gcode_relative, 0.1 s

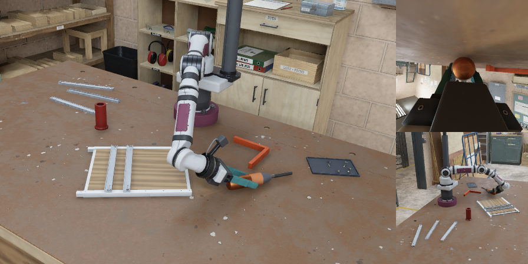R 298 367 19, -71 53 -46, -60 -80 0, 37. Camera 1260 738 690, -77 -44 -46, -52 85 6

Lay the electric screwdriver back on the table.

G91 G1 X0.0 Y0.0 Z0.0 A0.0 B0.0 C0.0 S53.8
